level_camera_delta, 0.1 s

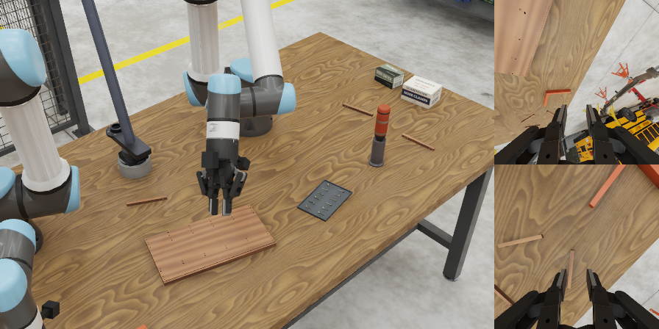R -424 1017 625, 0 100 1, 97 1 -25, 30. L -84 906 980, -5 75 -66, 82 -35 -46, 30. Camera 1140, -2 63 78, 100 2 0

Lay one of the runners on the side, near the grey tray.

R492539496499509500500 L472534475488521493500
